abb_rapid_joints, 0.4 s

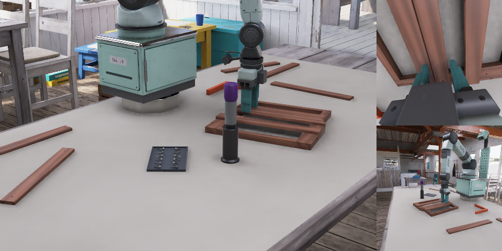R joints -17 50 2 126 -10 5 14, 338 87 42, -2 0 -100, 24 -97 -1, 46. Camera 1287 -1265 583, -62 70 -34, 75 66 -1
MoveAbsJ [-17.4,50.0,1.6,126.3,-9.6,4.7,14.1], vmax, fine, tool0;
g_MoveTo 46.3;

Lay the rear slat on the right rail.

MoveAbsJ [-17.2,46.5,2.0,128.4,-9.5,6.1,14.0], vmax, fine, tool0;
